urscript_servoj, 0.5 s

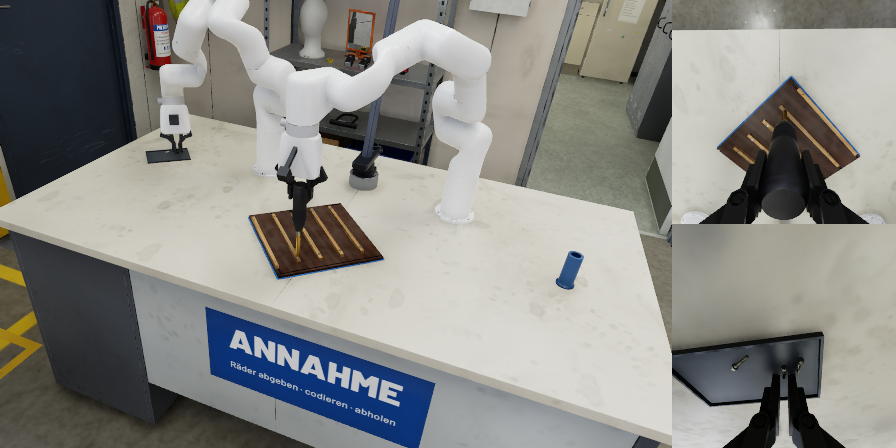R joints -14 27 -73 141 52 55 19, 116 -678 34, 24 17 -96, -56 83 1, 8. L joints 30 22 8 90 -4 68 39, 524 -13 219, 1 1 -100, 0 -100 -1, 35. Camera 1533 415 805, -81 -26 -52, -35 93 7
servoj([-0.2455, 0.4699, -1.2719, 2.4663, 0.9042, 0.9563, 0.3326]) # right
rq_move(232) # right
servoj([0.5256, 0.3765, 0.1413, 1.5786, -0.0715, 1.1951, 0.6810]) # left
rq_move(155) # left

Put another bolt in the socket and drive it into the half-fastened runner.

servoj([-0.2602, 0.4777, -1.2537, 2.4662, 0.9180, 0.9527, 0.3298]) # right
rq_move(255) # right
servoj([0.5250, 0.3827, 0.1410, 1.5676, -0.0715, 1.2025, 0.6796]) # left
rq_move(255) # left
